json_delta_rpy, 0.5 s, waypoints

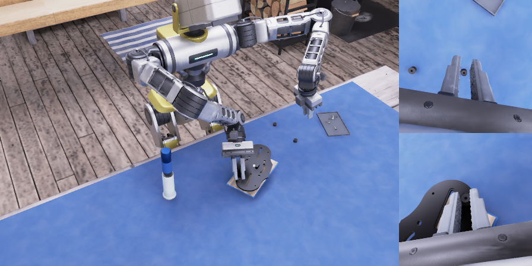R 448 -42 817, 75 -35 -56, -42 -91 0, 14. L 351 338 882, 1 25 -97, 100 -5 0, 15. Base. Camera 1171 -601 1854, -65 36 -68, 48 88 0

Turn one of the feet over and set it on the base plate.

{"right": {"position": {"x": -0.9, "y": -0.9, "z": -1.9}, "rotation": {"roll": -0.1, "pitch": 0.4, "yaw": 0.0}, "grip": 0.00}, "left": {"position": {"x": 0.1, "y": -0.2, "z": 0.4}, "rotation": {"roll": 0.0, "pitch": 0.1, "yaw": 0.0}}}
